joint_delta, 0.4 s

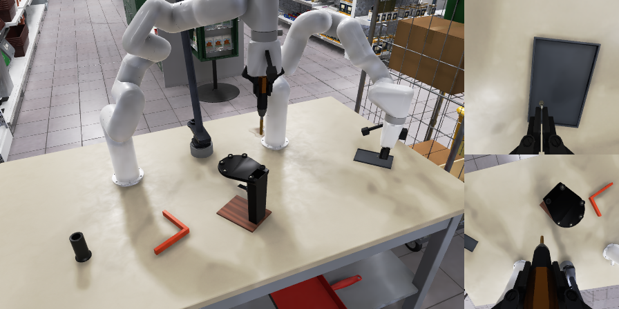R joints -82 -31 110 60 30 106 52, 356 120 422, 0 0 -100, -20 -98 0, 30. L joints 97 -20 -143 128 -16 39 13, 385 659 53, 0 -5 -100, -74 67 -3, 2. Camera 1282 -328 856, -78 29 -55, 36 93 -3

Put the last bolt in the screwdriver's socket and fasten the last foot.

R499500500498500501500490 L436557597522684627473498
